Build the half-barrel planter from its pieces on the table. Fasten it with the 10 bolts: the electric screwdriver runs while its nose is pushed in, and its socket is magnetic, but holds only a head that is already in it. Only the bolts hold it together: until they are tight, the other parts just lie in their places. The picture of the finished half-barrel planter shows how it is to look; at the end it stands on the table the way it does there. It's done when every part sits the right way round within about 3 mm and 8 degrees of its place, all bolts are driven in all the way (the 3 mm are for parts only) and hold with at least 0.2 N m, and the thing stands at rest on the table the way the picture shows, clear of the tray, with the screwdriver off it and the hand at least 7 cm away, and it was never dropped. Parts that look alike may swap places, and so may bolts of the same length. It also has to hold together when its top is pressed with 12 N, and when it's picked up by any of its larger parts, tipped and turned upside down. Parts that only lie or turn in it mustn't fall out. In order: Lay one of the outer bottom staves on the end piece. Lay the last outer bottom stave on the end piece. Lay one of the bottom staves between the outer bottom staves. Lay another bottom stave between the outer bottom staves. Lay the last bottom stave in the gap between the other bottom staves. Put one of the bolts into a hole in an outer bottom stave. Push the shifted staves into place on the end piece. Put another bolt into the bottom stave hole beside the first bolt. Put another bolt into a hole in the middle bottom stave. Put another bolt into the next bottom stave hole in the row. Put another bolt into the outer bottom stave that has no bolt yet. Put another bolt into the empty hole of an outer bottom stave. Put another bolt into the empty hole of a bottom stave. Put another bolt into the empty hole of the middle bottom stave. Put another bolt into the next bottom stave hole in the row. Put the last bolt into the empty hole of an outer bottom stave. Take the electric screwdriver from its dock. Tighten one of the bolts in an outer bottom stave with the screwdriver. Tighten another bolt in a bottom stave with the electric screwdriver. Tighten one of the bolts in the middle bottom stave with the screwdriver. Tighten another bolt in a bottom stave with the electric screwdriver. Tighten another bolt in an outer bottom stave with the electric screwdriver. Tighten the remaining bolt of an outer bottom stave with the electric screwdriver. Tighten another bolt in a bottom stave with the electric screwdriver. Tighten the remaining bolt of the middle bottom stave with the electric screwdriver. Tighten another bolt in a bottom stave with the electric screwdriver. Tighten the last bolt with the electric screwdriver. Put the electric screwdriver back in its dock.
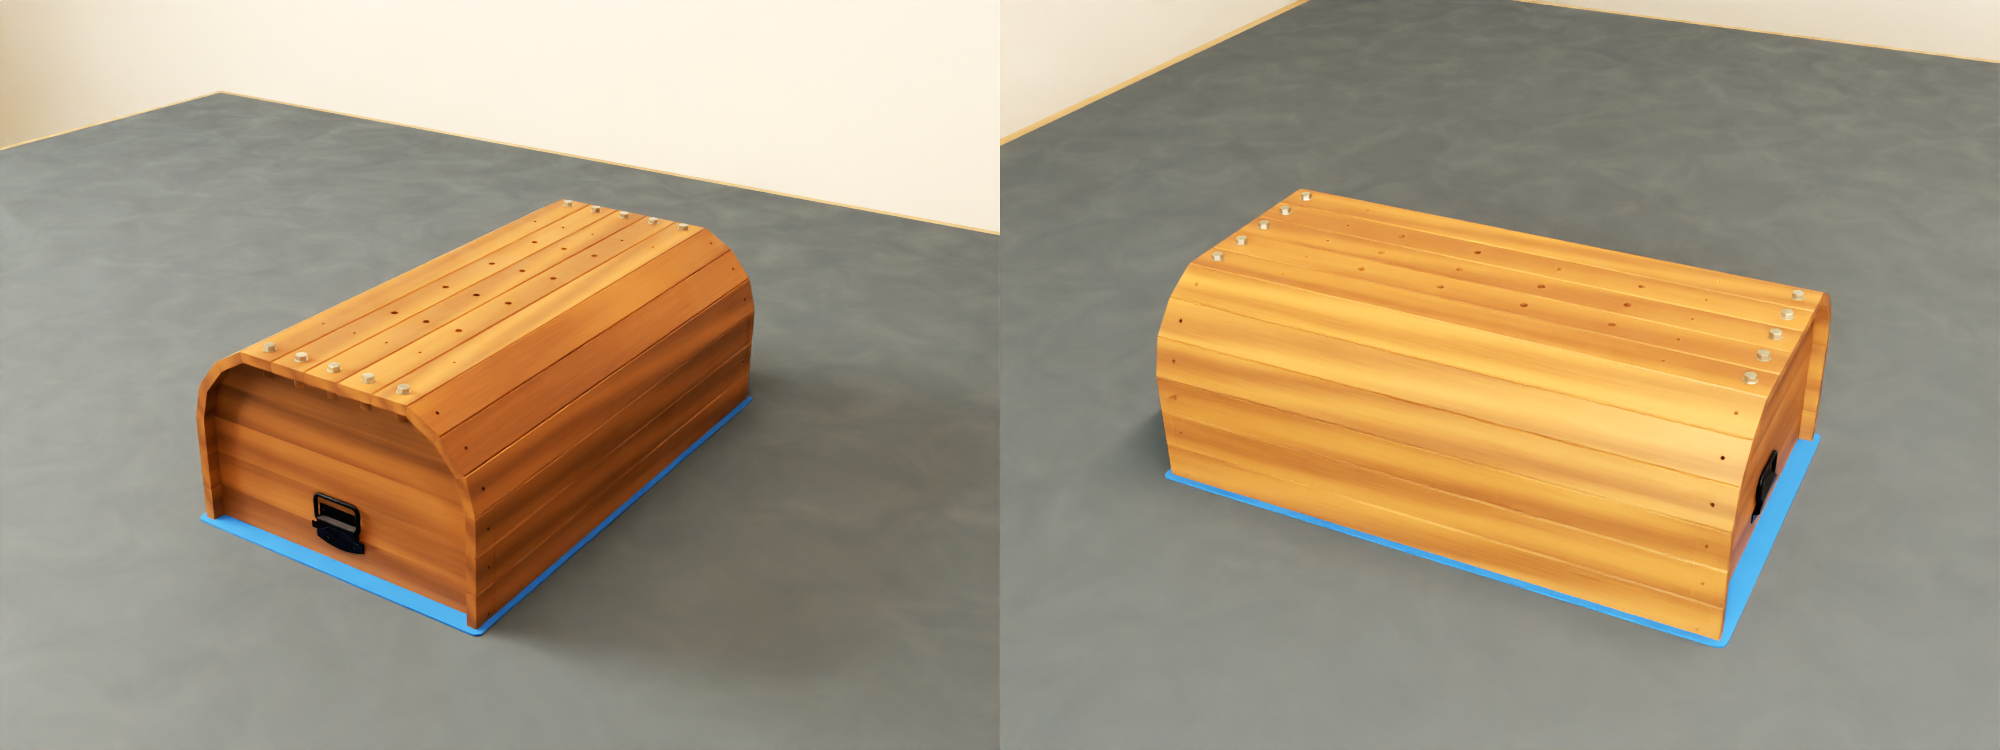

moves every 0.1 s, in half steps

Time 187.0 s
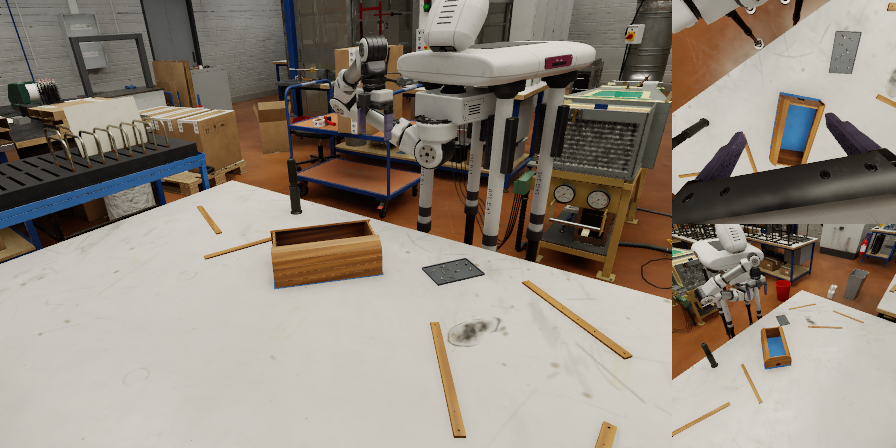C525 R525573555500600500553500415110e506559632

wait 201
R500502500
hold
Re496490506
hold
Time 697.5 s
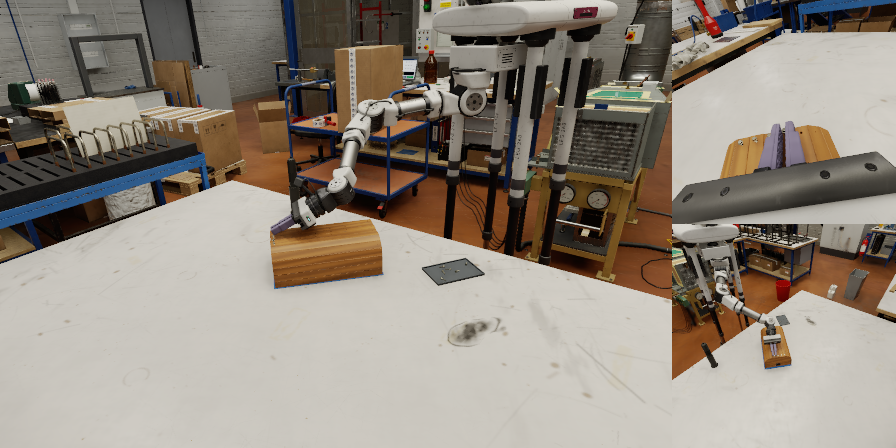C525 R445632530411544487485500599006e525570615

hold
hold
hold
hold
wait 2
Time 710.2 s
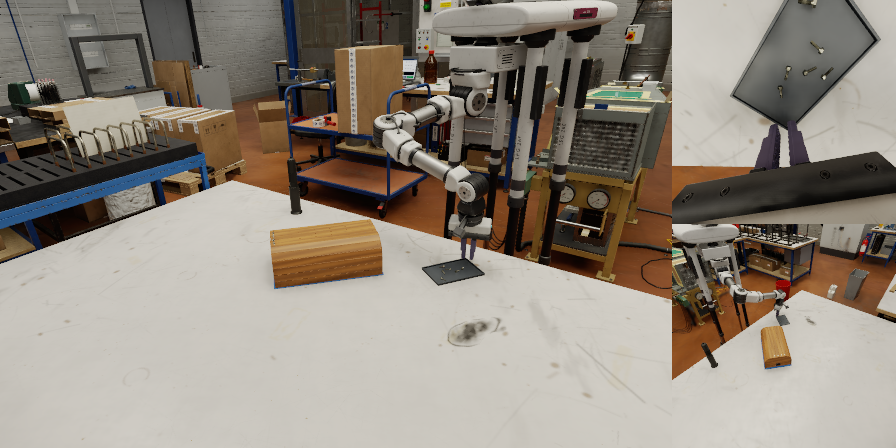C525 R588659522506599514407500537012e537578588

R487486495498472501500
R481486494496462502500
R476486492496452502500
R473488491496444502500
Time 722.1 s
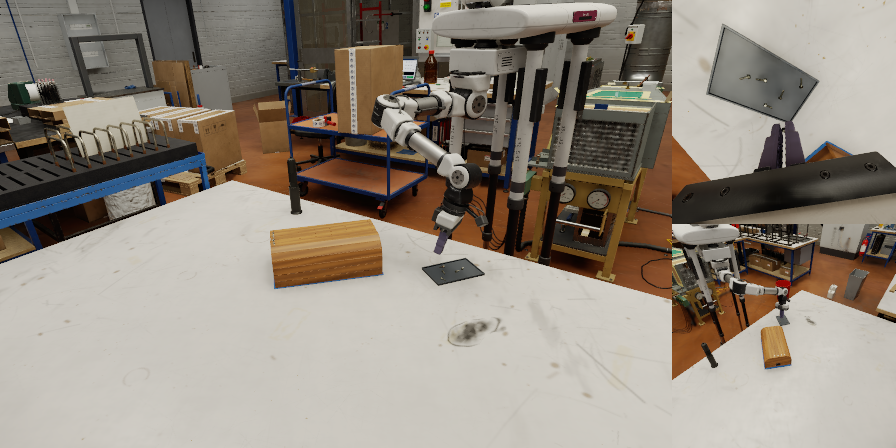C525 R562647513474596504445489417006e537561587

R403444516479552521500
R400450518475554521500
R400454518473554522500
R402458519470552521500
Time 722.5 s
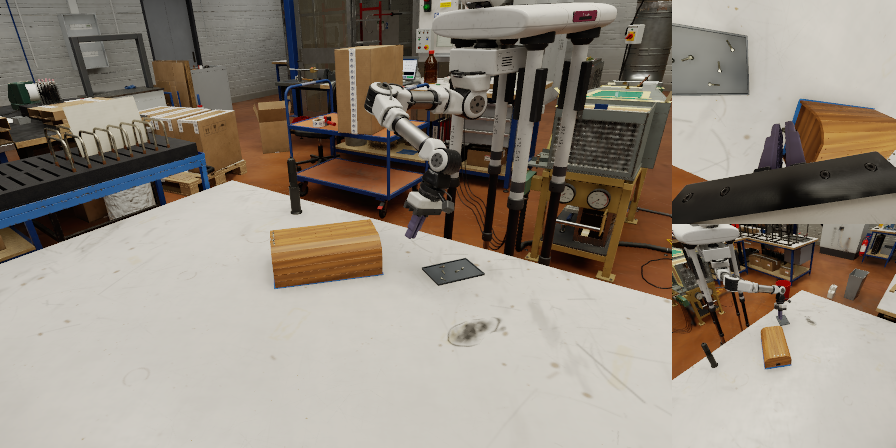C525 R542636517461592500422467447006e532553597

R401462517470552521500e481486543
R401464517468550520500
R400466518467550518500
R400472518465548519500
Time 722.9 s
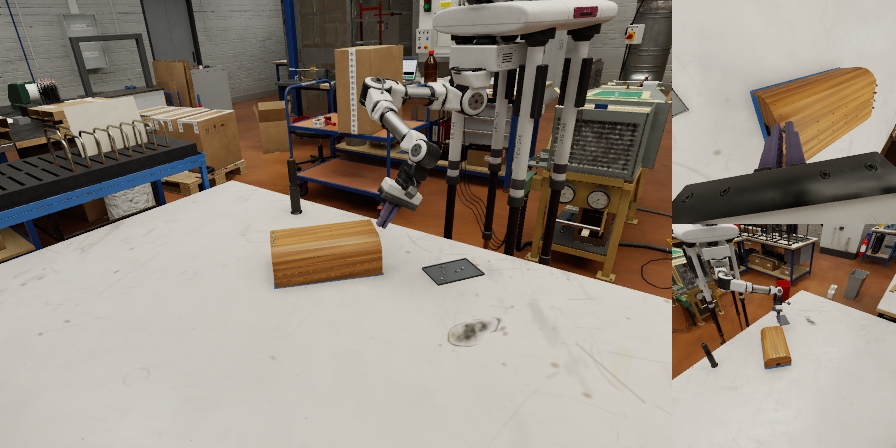C525 R521628520448585497416448487006e529551606

R400472518462546518500
R401476517460546519500
R402478519458546518500
R403480516458544518500
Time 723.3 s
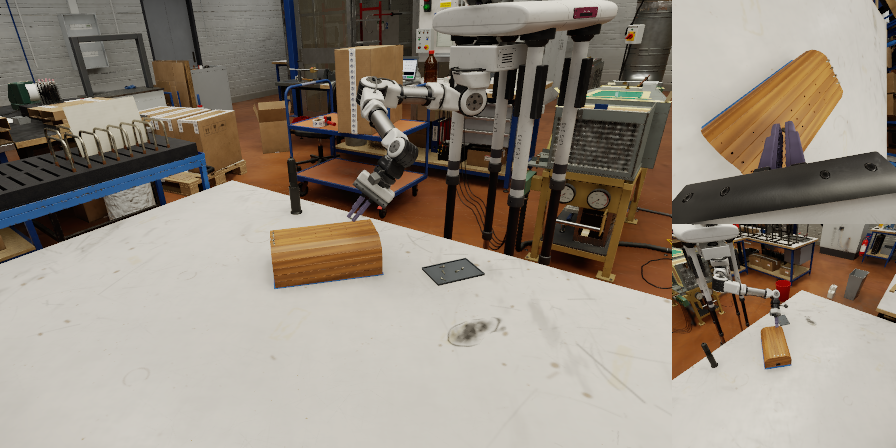C525 R501623524436576493426440530006e526552614

R404482518457540517500
R404486518454540516500
R402490519452538516500
R401492517451538517500
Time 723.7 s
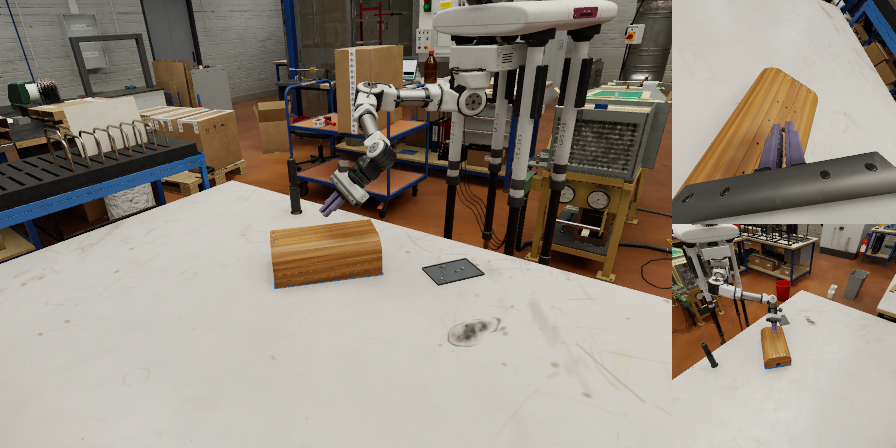C525 R481620528425566491447449567006e525557620

R402496519450536516500
R404500518450534516500
R408506516450530516500
R417514516453526514500
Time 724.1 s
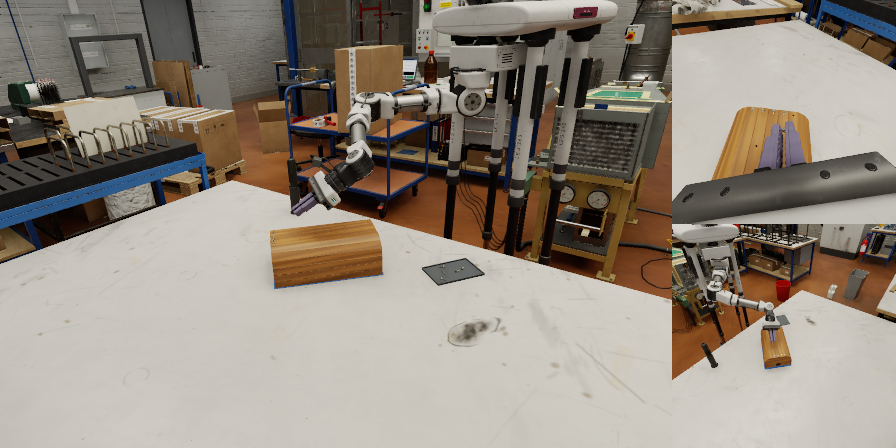C525 R461620532416554489471474592006e524566625

R427522515459522511500e502532504
R443530510467516509500e501514493
R456534506475510508500e501504484
R468538502485506505500e502502481
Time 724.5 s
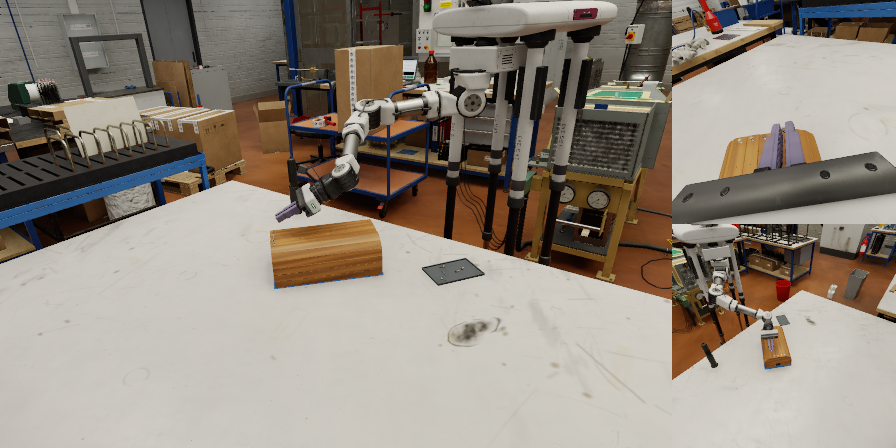C525 R448626534412545487484496599006e524571624

R478528500492504502500e503492479
R490526498e502496481
R494514501
R497510499
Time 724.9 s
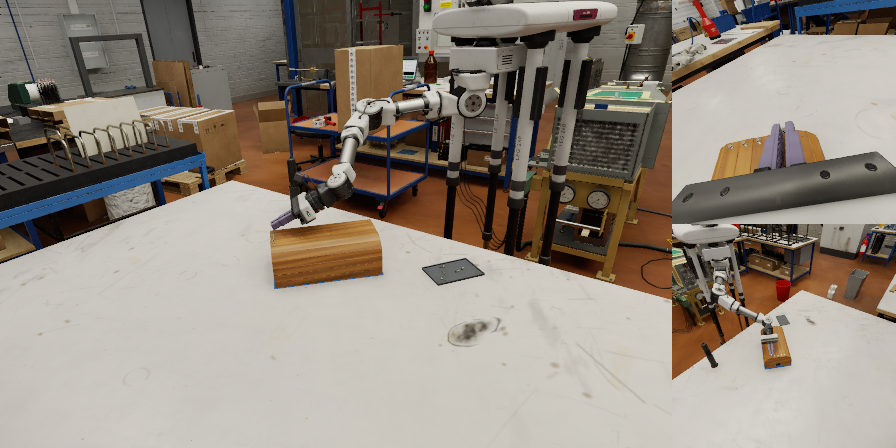C525 R445631534411544487486499599006e524570620

hold
R499502498
hold
hold
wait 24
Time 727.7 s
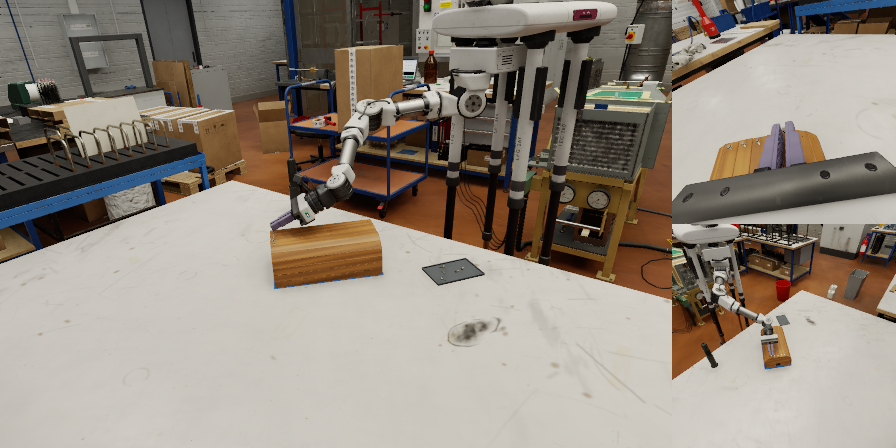C525 R445631534411544487486499599006e524571620

R501500502501500497500
hold
R500500500499500498500
hold
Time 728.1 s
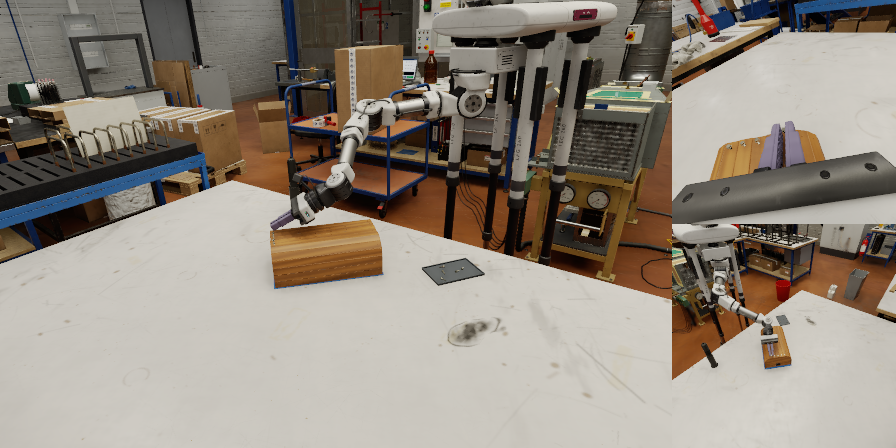C525 R445631534412545487486500599006e524570620

hold
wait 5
R500502500
R500506500
R500508500
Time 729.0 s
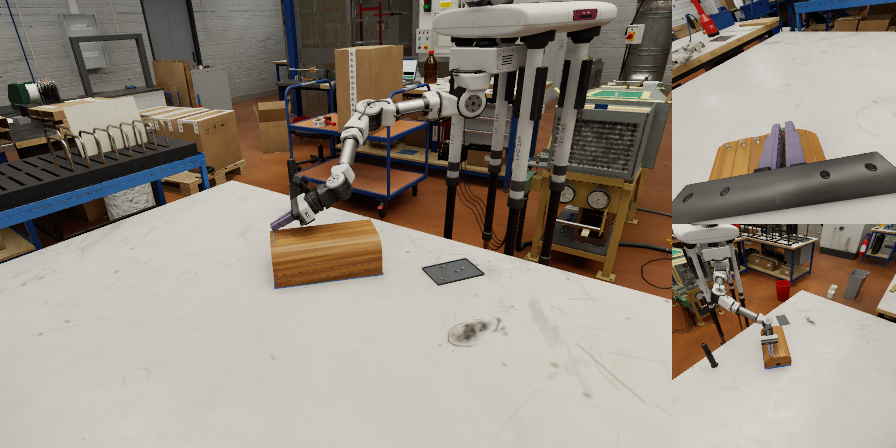C525 R445632534412545487486500599006e524571620

R501506502
R501504502
R500504500
hold
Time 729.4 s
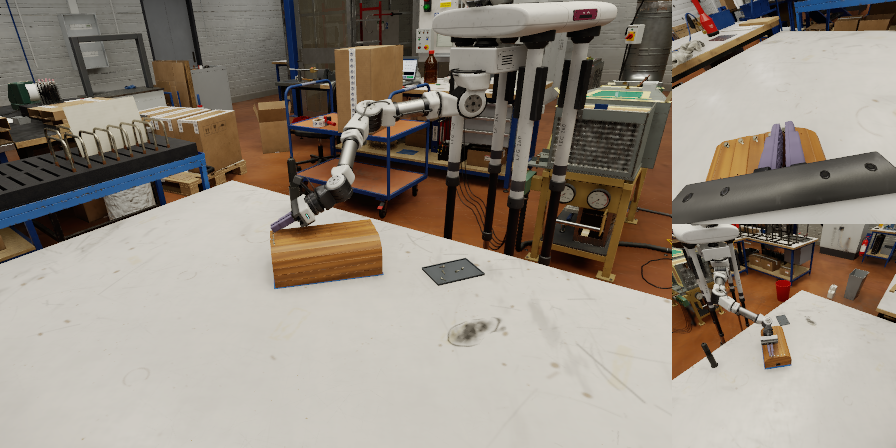C525 R445633535412545487486500599006e524572620

hold
hold
hold
hold
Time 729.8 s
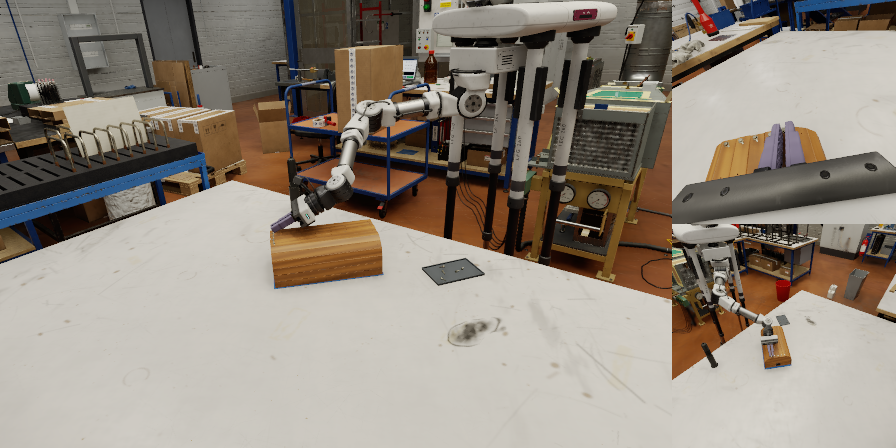C525 R445633534412545487486500599006e525572620

hold
hold
hold
hold
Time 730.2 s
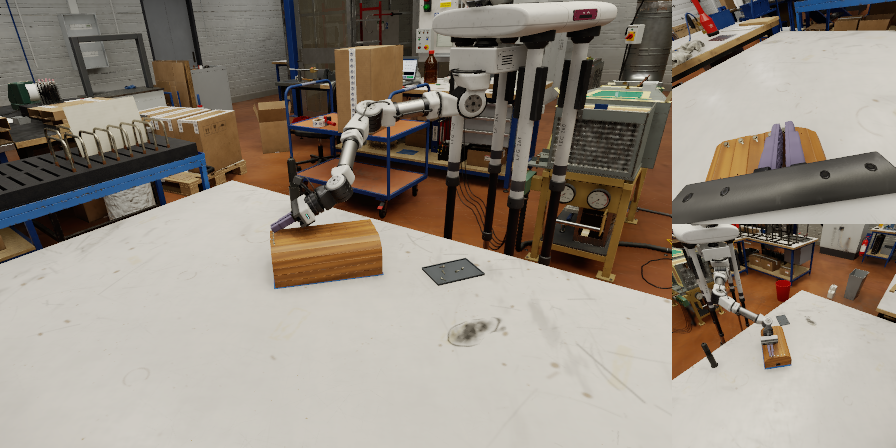C525 R445633534412545487486500599006e525572620

hold
hold
hold
hold
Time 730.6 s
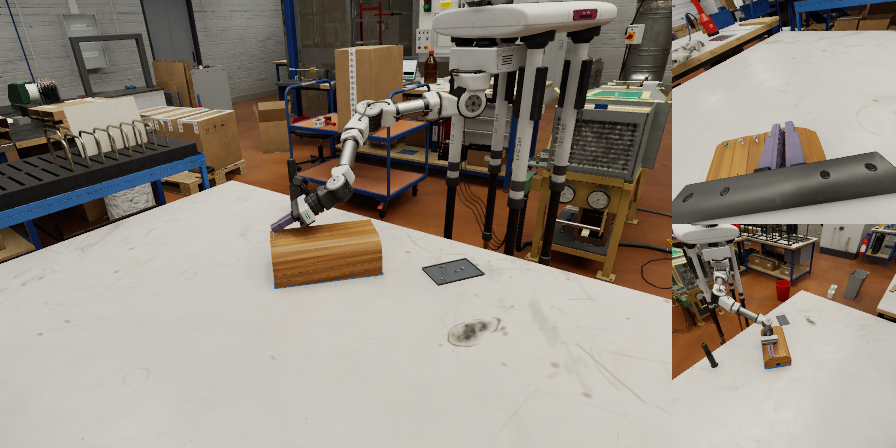C525 R445633534412545487486500599006e525572620

hold
hold
hold
hold
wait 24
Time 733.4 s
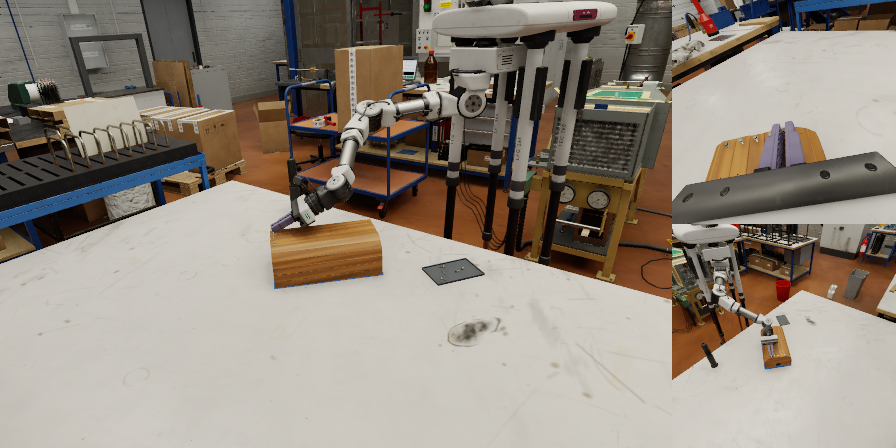C525 R445633534412545487486500599006e525572620

hold
hold
R500500500500500500514
R500500500500500500506
hold
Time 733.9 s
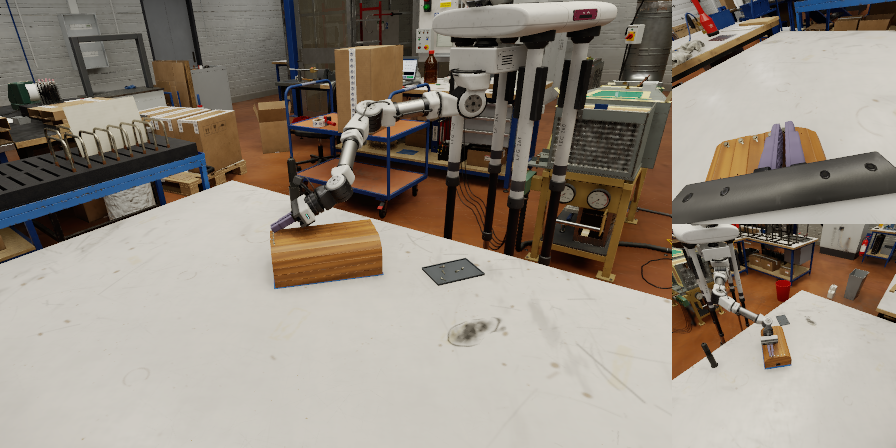C525 R445633534412545487486500599006e525572620

hold
hold
hold
R503496501
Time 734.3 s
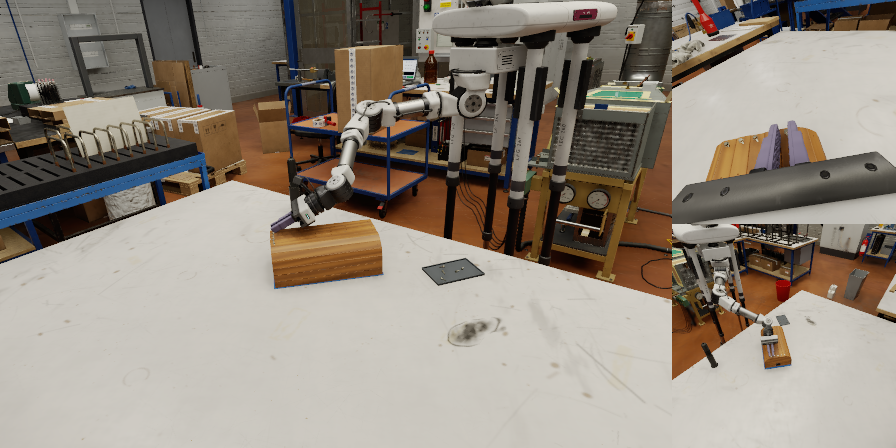C525 R445633534412545487486500599012e525572620

R510482502
R521466501503500496504
R538456495505498491500
R560456491508498485500
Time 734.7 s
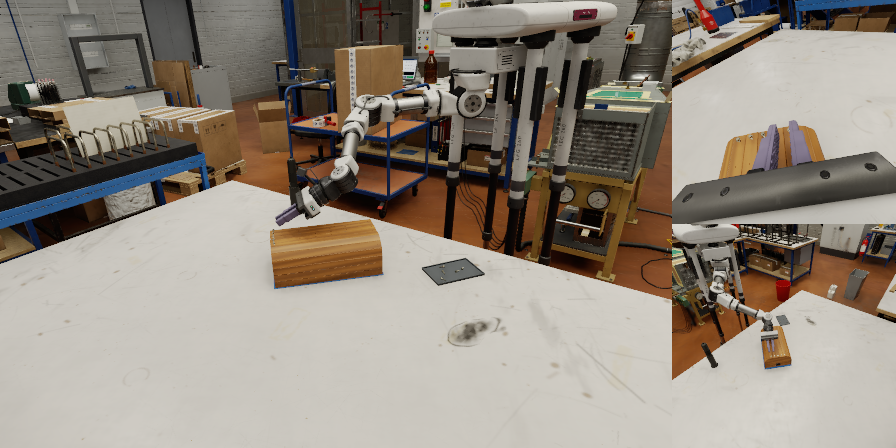C525 R451626534414549488485498599016e524567622

R582466487512496479500
R600480482516494472497e503454496
R613492481516494470500
R618498478518492469500
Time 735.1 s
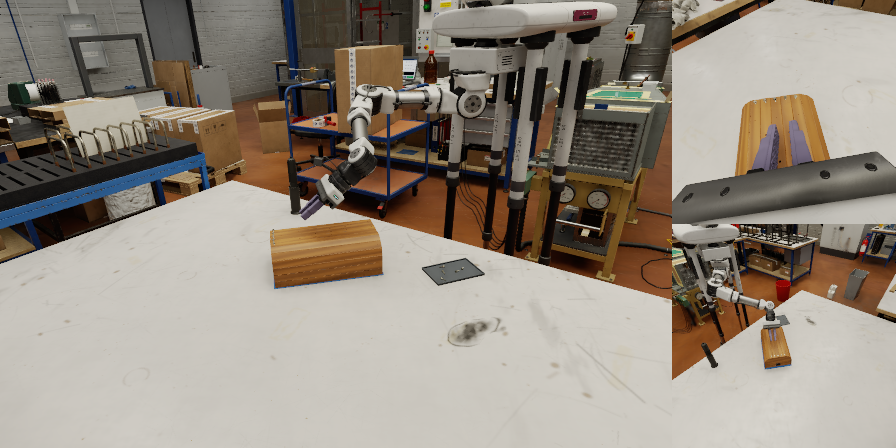C525 R471622531424565490480491598013e524558622

R621506479518492469500
R621510479516492470500
R621514479516492468500
R621518479516490468500
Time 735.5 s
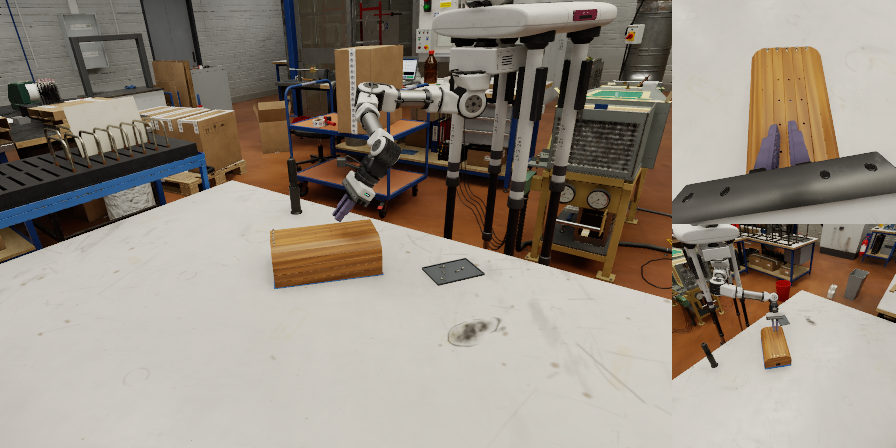C525 R495624527441580495471485595013e525556618

R621522479516490468500
R621524479513490467500
R620528482513490467500
R618530483513490467500
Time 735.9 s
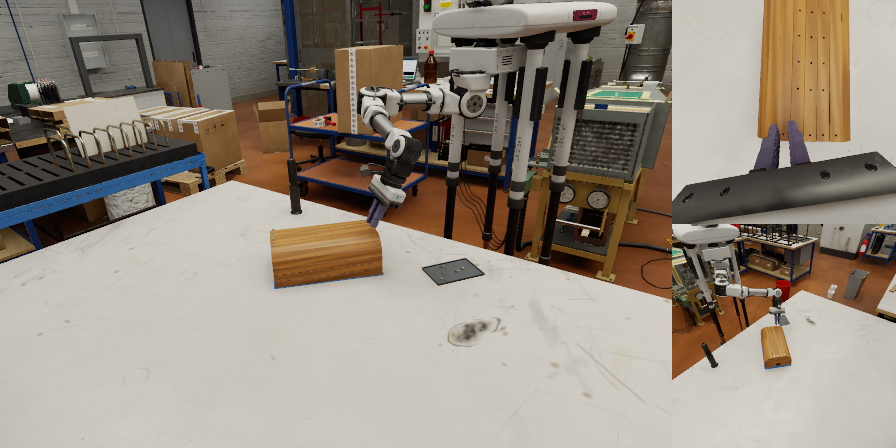C525 R520629523460592499461484591013e526559611

R617532479512490470500
R613534481512490470500
R613538481509490469500
R613540481509490469500
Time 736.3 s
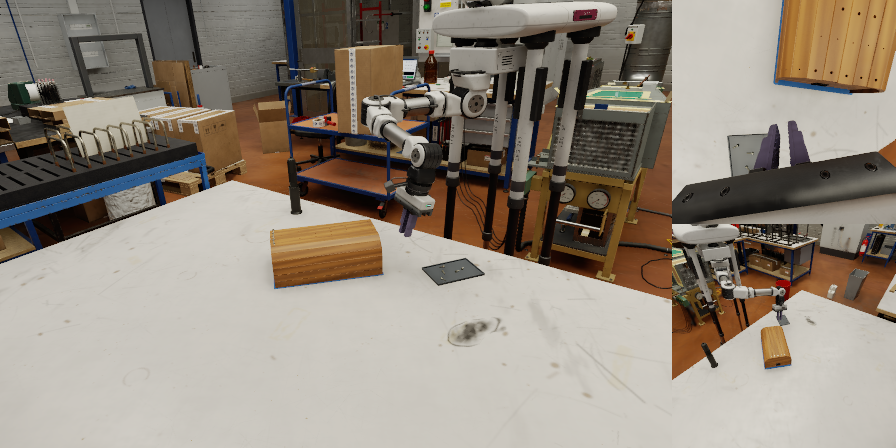C525 R544636519481598504451487586013e529565603

R614544482507488470500
R611548482507488470500
R608552481507490470500
R600554482507490472500
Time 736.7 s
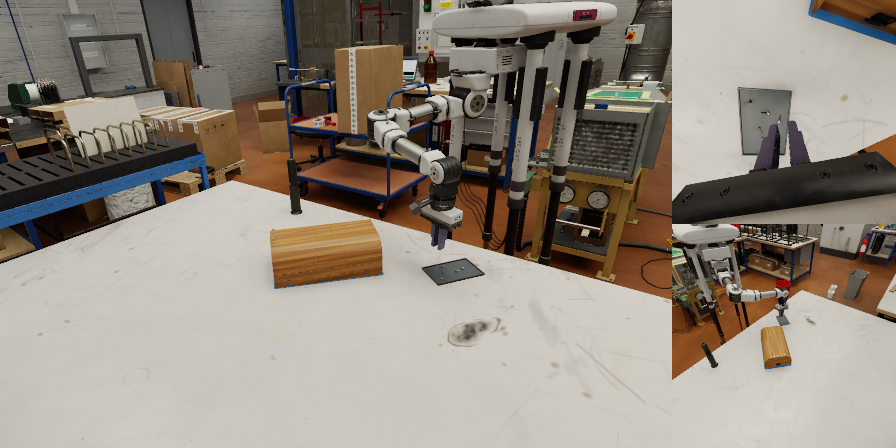C525 R566647515501600509442493581013e533574594

R584556486504492476500
R566556490502494481500
R547548492502496486500
R533536495500496491500
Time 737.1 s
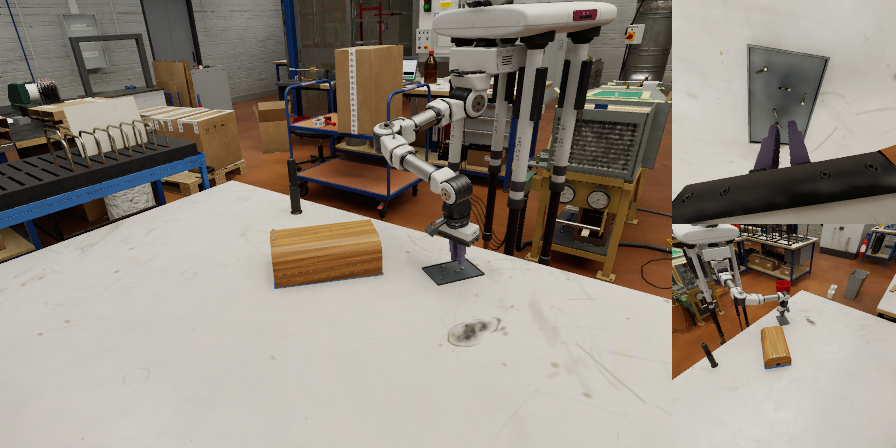C525 R579657513513598512438499579013e537584588

R519522498500498496500
R511512499501500497500
R506506499
R504504500
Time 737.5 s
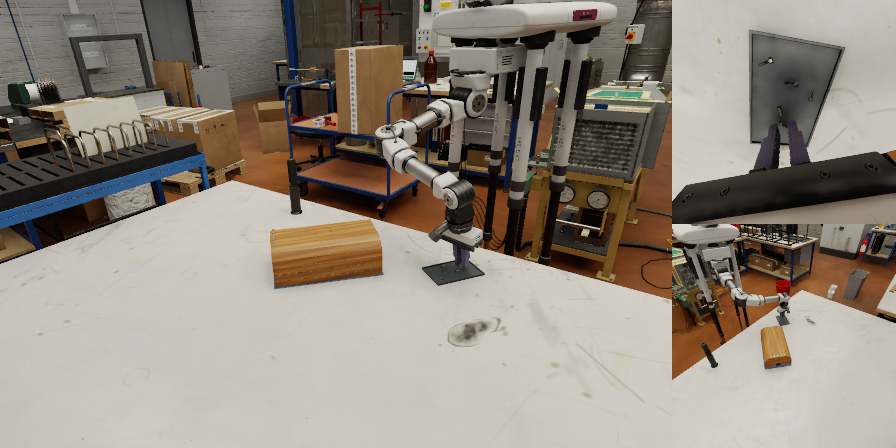C525 R581660512514598512438499578013e539586587

hold
hold
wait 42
R496500497
R486502489500498500500
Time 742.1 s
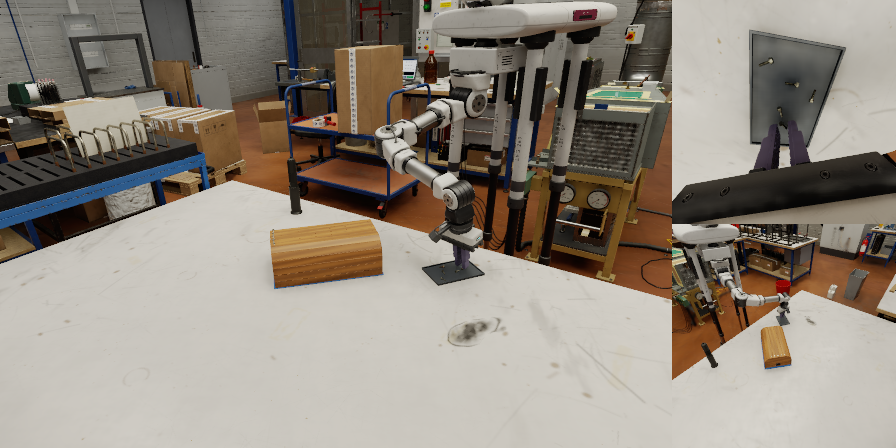C525 R581660512514598512438499578013e539586587

R478504482
R474506479500498500500
R476508483499498498500
R484510490
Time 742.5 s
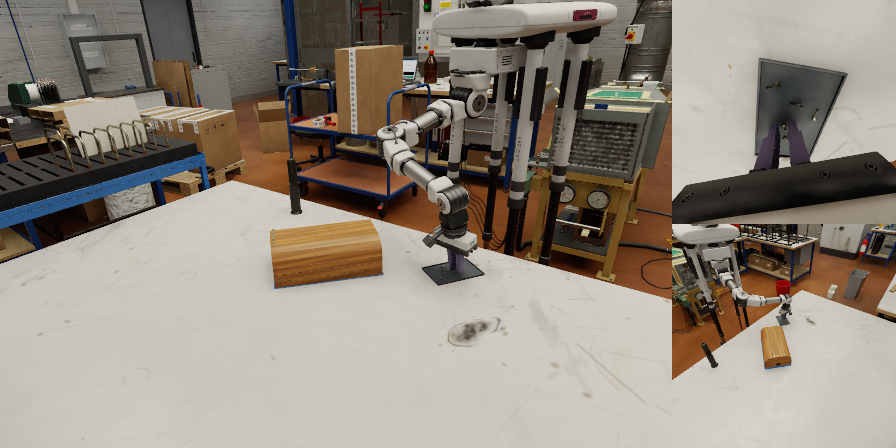C525 R576661508515598512437500577013e540586586

R494512496
R499510498
hold
hold
R498502501501500502487
